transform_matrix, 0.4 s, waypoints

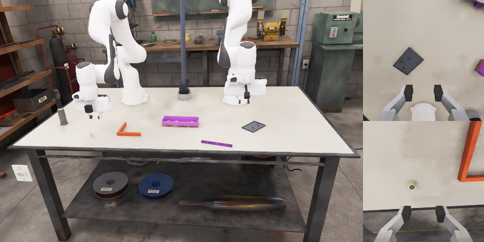R 566 -409 113, -1 1 -100, 7 100 1, 40. L 490 370 170, 0 0 -100, 2 -100 0, 34. Camera 1770 239 674, -89 -14 -43, -13 99 -5
right matrix: -0.998 0.066 -0.005 0.566 0.065 0.998 0.006 -0.409 0.006 0.006 -1.000 0.113; gripper: 0.040
left matrix: 1.000 0.022 -0.005 0.490 0.022 -1.000 -0.003 0.370 -0.005 0.003 -1.000 0.170; gripper: 0.034

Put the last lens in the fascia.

right matrix: -0.998 0.064 -0.004 0.577 0.064 0.998 -0.004 -0.443 0.004 -0.004 -1.000 0.098
left matrix: 1.000 0.022 -0.002 0.490 0.022 -1.000 -0.013 0.370 -0.002 0.013 -1.000 0.170
